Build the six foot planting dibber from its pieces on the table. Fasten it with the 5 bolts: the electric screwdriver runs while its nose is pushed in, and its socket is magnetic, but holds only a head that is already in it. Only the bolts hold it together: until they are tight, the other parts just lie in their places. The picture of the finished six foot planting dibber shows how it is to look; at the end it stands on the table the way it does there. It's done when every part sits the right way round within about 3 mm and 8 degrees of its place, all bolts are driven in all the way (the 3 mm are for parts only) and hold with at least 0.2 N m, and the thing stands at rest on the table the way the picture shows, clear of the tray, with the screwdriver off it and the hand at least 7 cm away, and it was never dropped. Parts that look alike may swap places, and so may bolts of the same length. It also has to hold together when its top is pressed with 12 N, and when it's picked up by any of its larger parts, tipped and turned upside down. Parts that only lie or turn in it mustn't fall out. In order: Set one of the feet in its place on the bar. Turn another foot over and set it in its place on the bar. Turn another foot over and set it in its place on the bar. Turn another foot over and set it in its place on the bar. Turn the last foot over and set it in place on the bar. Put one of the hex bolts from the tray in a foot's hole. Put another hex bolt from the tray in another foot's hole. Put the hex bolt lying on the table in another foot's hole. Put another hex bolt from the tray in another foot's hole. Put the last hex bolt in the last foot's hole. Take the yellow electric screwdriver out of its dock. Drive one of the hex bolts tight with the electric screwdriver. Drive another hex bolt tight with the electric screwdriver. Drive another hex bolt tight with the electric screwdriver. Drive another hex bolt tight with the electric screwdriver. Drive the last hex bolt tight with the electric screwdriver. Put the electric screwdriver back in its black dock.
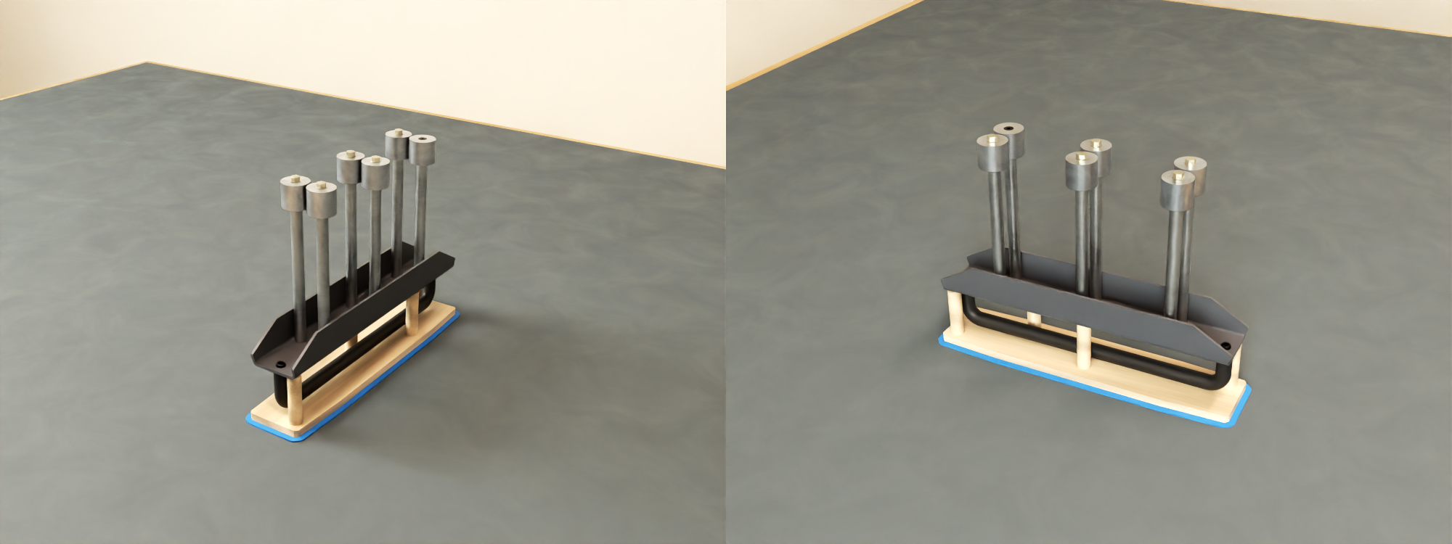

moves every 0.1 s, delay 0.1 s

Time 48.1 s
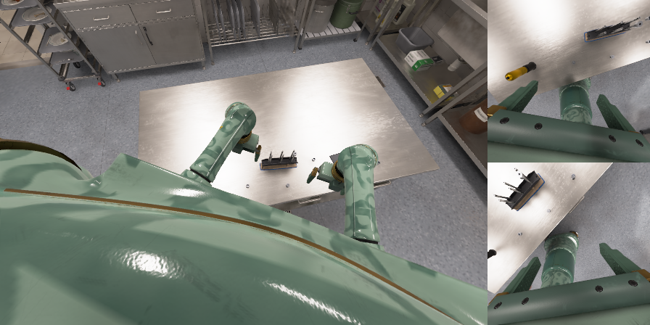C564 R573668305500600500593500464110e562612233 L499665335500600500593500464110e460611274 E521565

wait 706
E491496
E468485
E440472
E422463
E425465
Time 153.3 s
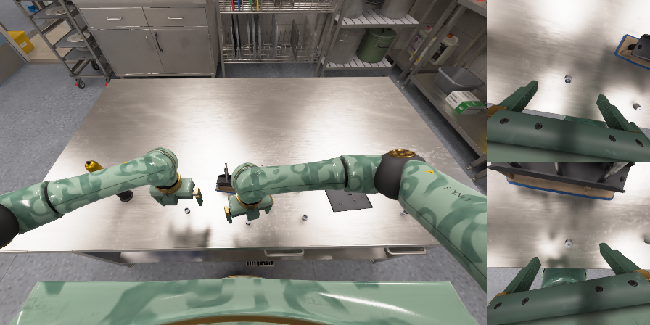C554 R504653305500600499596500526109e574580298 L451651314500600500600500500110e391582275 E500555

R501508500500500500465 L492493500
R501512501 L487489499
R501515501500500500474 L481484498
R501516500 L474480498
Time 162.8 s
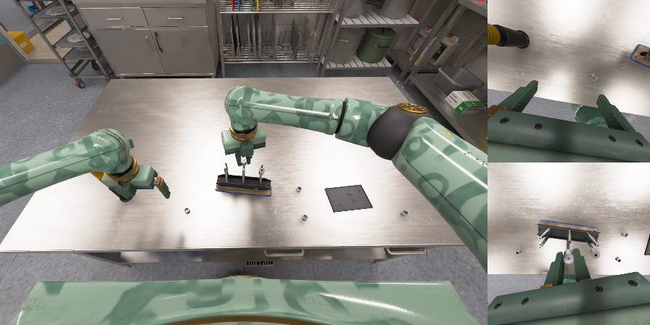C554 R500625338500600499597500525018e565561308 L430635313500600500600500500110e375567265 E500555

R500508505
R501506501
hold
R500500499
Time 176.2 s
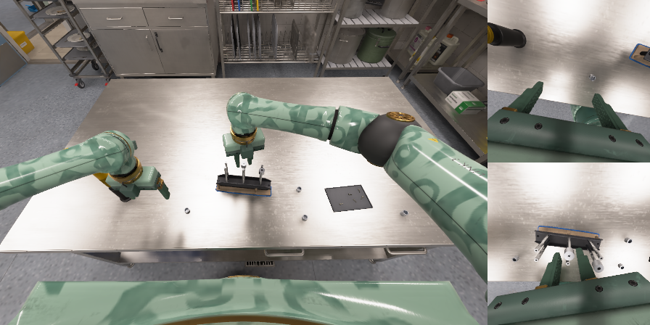C554 R500629340496600500597504525028e566564307 L434639313500600500600500500065e378571268 E500555

R497484496500502514500 L528526501501500500479
R497486493499503517500 L530528500
R497488491499503519504 L529528501501500500491
R496490490499503520500 L525529501
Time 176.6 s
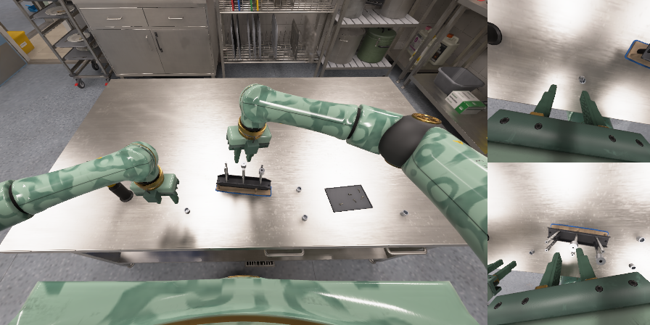C554 R499623338476597500595523521028e578567304 L444649314500600500600500500035e387580272 E500555

R496492489499503520500 L519529501
R496493488498503520500 L511523500
R496494487498503520500 L505517500
R497495487498502520500 L501511499
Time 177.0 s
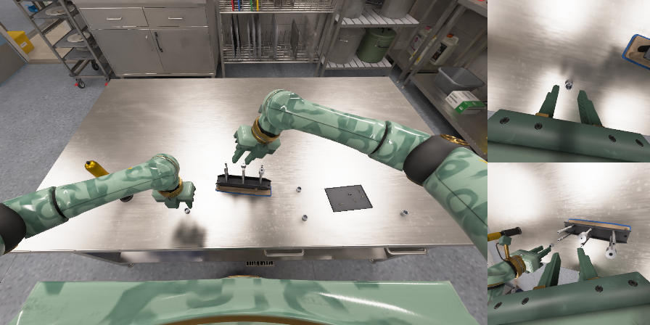C554 R497620334450587500585549517032e589574297 L451659314500600500600500500035e393586273 E500555

R497495487498502520500 L500507499500500500503
R497495486498503520503
R497494486498503520500 L500501500500500500496
R498495487497502520496
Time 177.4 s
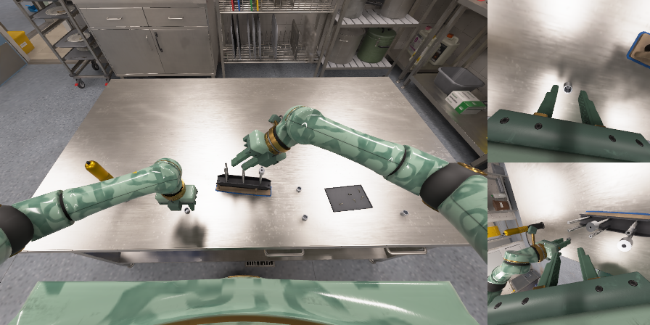C554 R496618328428569500569572512035e597582287 L451662314500600500600500500038e394587273 E500555

R498495487497501520500
R497495487497501520500
R497494487497502520500
R499494487497502520500
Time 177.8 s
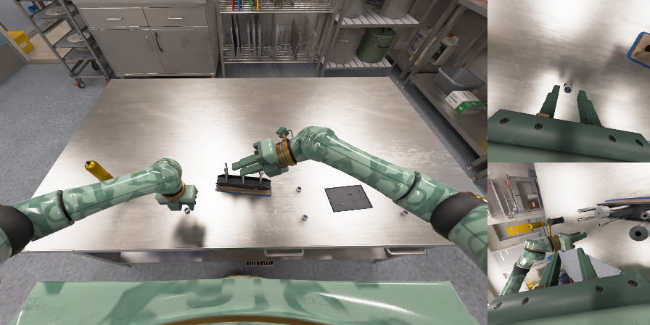C554 R495615322410543499543590507031e601590276 L451662314500600500600500500034e394587273 E500555

R500494486497501520500
R500494486497501520500
R499493487497501519500
R500494488497500517500
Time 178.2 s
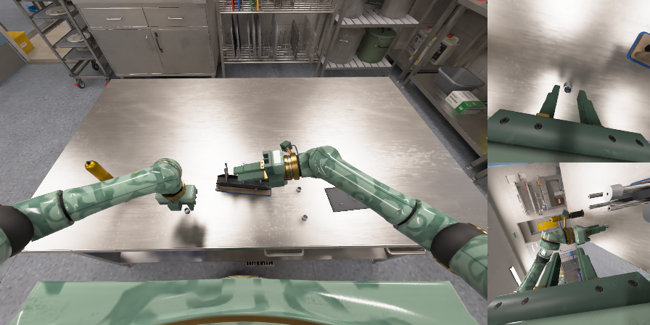C554 R495612317401517500517599502031e600599265 L451662314500600500600500500034e394587273 E500555

R500494490498500515500
R500495493499500511500
R499497495499500507500
hold
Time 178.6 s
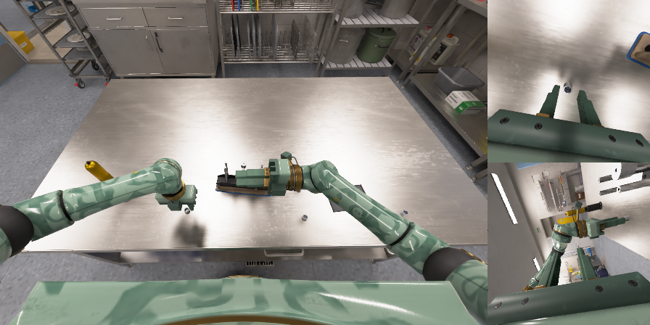C554 R495611314400501500501600500031e596604258 L451662314500600500600500500034e394587273 E500555

hold
hold
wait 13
L500502500
L499505500
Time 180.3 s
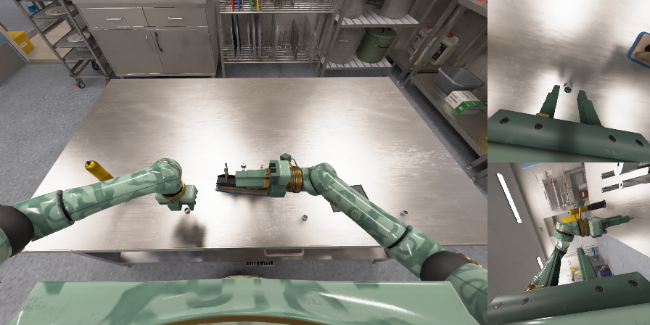C554 R495610314400500500500600500031e596604258 L451662314500600500600500500034e394587273 E500555

L499508499
L499509499
L499507500
L499504500
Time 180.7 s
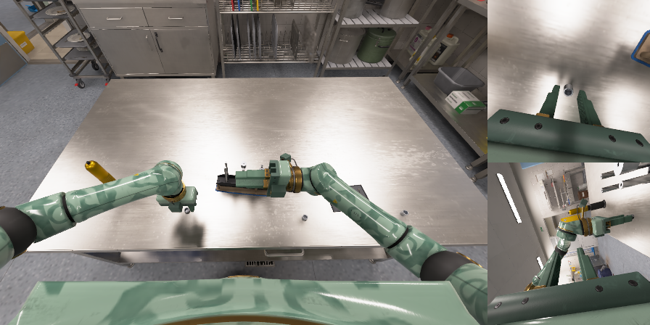C554 R495610314400500500500600500031e596604258 L451666314500600500600500500034e395588273 E500555

hold
hold
L500500500501500501466
hold
